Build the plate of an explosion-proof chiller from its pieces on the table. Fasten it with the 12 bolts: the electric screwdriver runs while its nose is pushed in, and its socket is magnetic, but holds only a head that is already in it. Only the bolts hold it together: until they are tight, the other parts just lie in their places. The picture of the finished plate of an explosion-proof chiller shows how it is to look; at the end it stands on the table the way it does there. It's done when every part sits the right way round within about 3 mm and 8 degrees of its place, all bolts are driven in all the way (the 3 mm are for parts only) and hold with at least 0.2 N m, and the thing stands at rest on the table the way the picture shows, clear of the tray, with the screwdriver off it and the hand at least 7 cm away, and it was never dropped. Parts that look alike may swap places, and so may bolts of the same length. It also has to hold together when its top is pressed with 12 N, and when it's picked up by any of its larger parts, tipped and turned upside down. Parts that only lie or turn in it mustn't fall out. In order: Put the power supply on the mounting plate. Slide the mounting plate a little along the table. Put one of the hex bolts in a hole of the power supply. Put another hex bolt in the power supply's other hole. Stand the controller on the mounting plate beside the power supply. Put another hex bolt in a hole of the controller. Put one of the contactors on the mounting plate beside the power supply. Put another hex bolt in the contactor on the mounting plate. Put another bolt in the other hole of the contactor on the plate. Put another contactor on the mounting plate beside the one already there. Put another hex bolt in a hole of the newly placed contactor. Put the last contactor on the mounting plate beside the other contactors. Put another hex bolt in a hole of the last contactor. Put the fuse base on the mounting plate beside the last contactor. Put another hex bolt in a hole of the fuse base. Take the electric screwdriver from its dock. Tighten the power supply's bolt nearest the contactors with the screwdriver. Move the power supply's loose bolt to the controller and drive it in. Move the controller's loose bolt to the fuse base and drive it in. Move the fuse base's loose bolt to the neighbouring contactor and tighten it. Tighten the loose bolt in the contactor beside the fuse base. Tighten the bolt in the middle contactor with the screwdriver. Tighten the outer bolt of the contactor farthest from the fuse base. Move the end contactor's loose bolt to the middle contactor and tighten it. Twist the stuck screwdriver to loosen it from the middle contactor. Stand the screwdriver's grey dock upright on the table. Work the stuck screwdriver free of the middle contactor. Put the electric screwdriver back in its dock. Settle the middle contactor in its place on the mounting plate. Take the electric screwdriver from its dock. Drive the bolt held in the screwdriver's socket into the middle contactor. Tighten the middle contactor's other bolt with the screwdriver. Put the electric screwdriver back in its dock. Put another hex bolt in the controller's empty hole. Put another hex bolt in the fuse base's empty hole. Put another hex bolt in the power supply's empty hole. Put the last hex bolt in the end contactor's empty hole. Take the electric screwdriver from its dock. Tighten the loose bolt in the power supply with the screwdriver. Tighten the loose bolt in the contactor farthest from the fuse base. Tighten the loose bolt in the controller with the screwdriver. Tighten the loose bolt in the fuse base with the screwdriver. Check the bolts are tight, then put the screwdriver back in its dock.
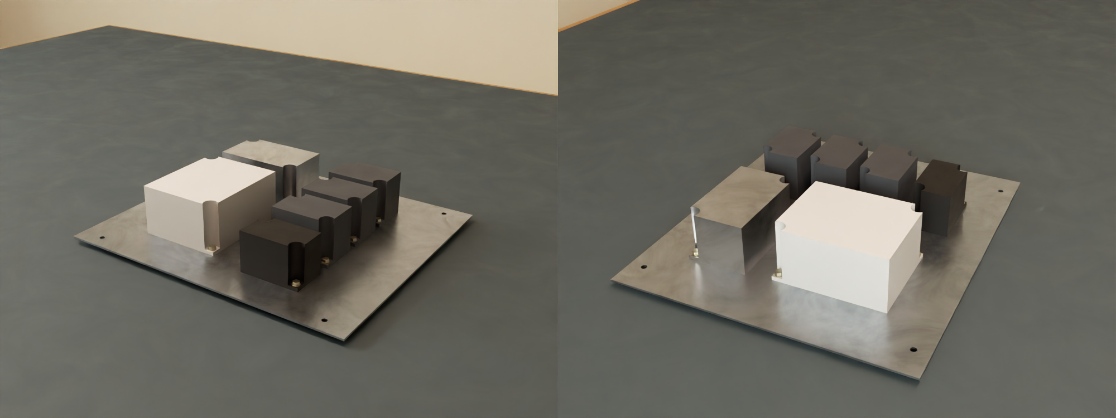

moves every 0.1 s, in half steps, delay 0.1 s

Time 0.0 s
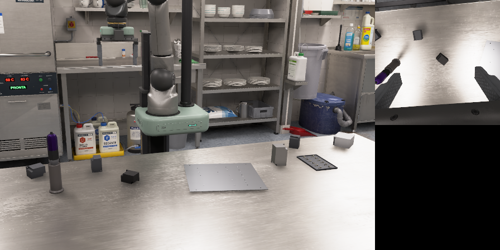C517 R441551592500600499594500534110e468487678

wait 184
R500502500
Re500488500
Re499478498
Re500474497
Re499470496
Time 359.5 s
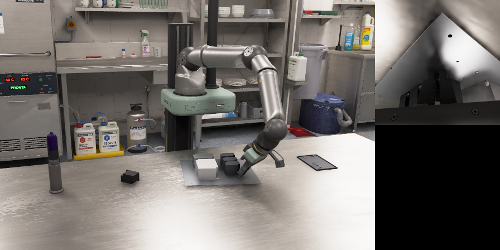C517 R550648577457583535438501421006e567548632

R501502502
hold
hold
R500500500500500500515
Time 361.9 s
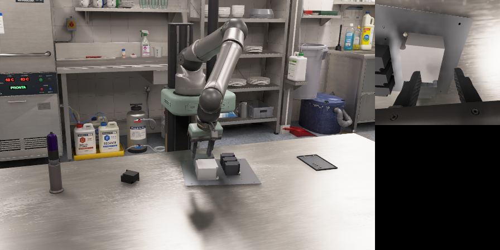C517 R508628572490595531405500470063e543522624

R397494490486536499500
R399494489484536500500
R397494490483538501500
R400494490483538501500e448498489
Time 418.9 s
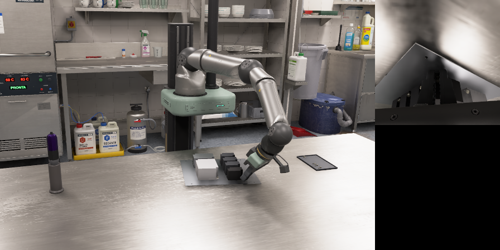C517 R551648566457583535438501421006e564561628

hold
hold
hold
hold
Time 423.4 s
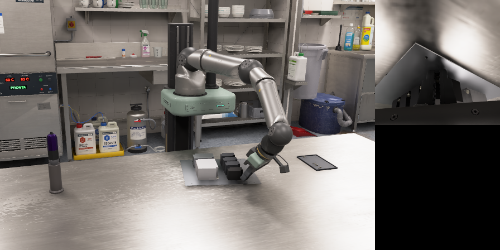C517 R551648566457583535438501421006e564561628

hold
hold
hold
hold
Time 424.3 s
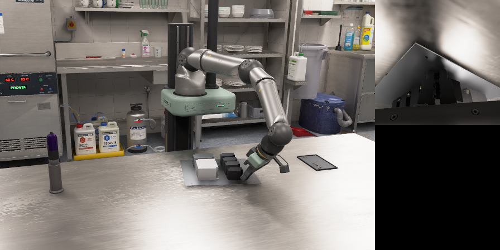C517 R551648566457583535438501421006e564561628

hold
R500500500500502500514
R500500500500502500503
R499500498500500500500
R500498497
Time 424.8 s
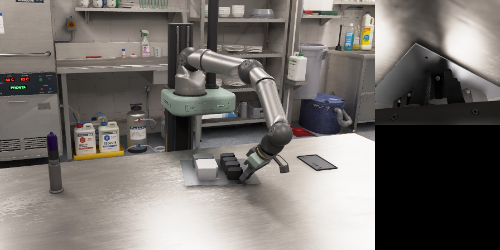C517 R551648566457583535438501422018e564561628

R505492493
R509486492
R514474491
R517456489
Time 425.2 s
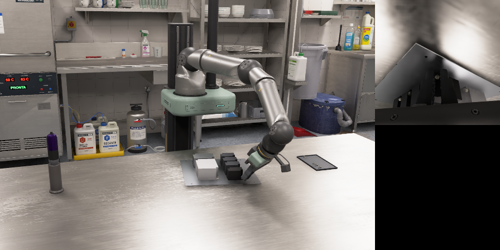C517 R552646565457583535438501422008e563561627

R509440489499496498500
R495432491497488497500
R474434494496476495500e527434529
R450442493496460493500
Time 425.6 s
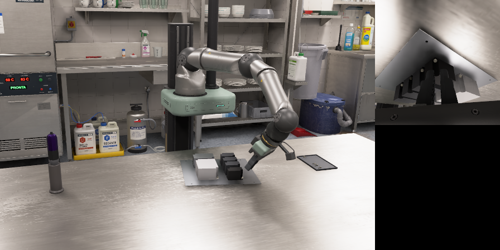C517 R553634563456584532441501419008e564553629

R430446494495448488540
R418450496494440487540
R412456498496434485540e498392538
R413456500498434486532
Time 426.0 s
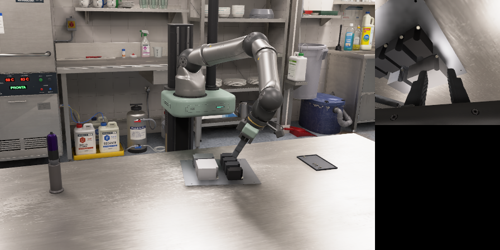C517 R539622561456589512475501403044e568533638

R415456501498434486500
R413460503501434486500
R413458505504434486500
R414458507506434485500
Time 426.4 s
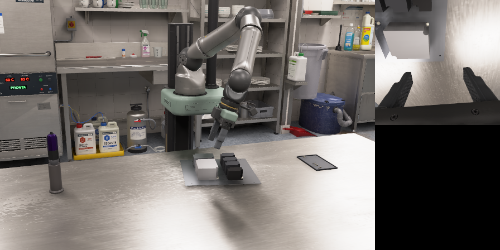C517 R521612561466594491527500404076e558509642

R416456508508434485500
R417456510510434487500
R418456512512434490500
R417456513514436491500
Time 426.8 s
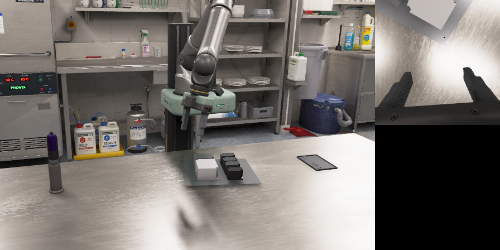C517 R503603563484597483571500429076e531490642

R415456511514436491500
R412454511515434493500
R415454511515436496500
R424460512514442498500
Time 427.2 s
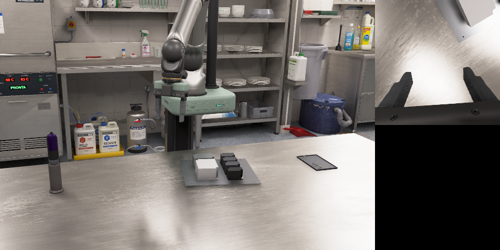C517 R485593567497599489596500472076e509484644

R438468510512452498500
R458480506507466499500
R477490504506482500500
R491496502503492500500
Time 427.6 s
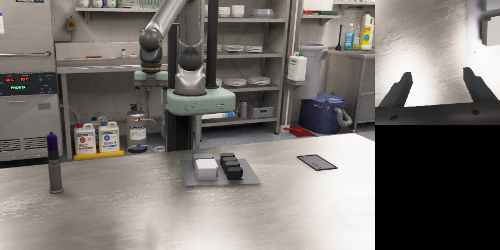C517 R471586570501600497599499510076e499484644

hold
hold
R500500500
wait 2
B499495500
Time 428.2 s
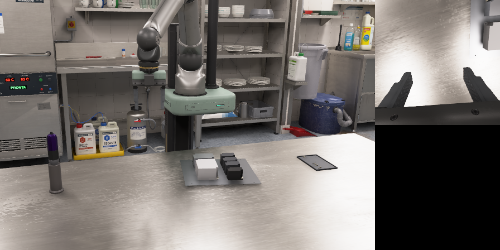C517 R470585570501600498599499512076e498484645

B499485500
B501473500
B500463500
B499454501
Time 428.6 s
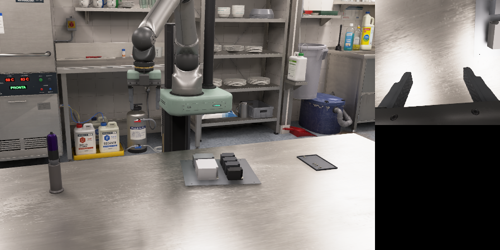C517 R465585568501600498599499512076e492484643

B500447501
B500441500
B499438500
B499437501
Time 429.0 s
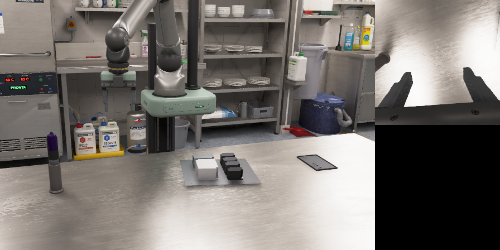C517 R443585561501600498599499512076e471484635

B500437501
B500439501
B500443500
B499449500
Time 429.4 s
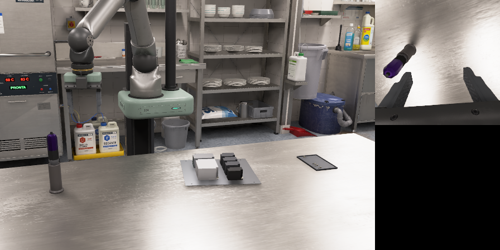C517 R416585552501600498599499513076e444484627

B499457500
B500467501
B500478501
B500488500
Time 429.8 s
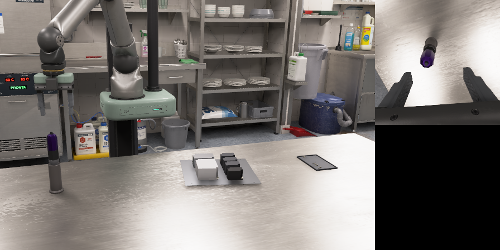C517 R397585546501600498599499513076e425484621

hold
hold
hold
hold
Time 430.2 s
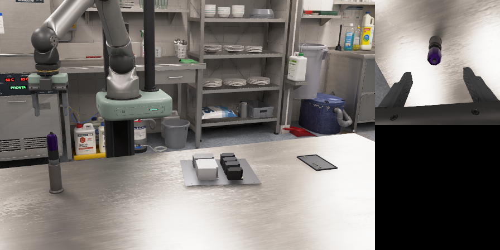C517 R395585545501600498599499513076e422484620

hold
hold
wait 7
R500504500
R497512500
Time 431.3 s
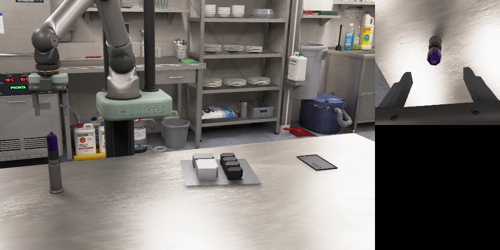C517 R395585545501600498599499513076e422484620

R496520501
R496526501
R496528498500502500500
R496524498
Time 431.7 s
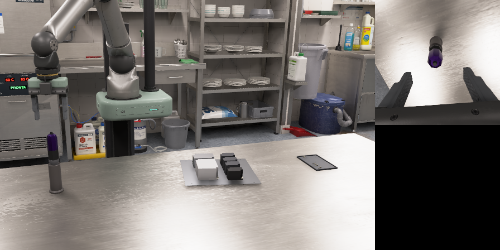C517 R394589545501600498599499513076e422486618

R496516498
hold
hold
hold
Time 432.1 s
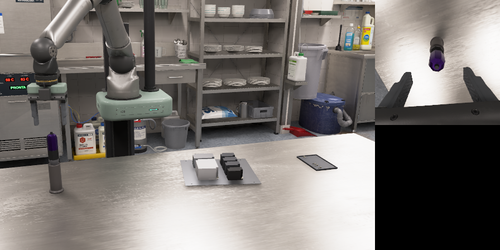C517 R393593545501600498599499512076e421487616

hold
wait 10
R500504500500504500470
R498512501500512500500
R498526501500522500500
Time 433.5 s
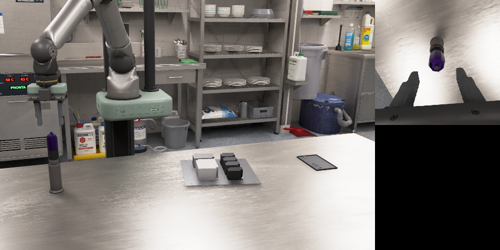C517 R393594545501600498600499509046e421487616

R498538501500528500500
R499548498501528502500
R499554498500522500500
R500554497500514500500
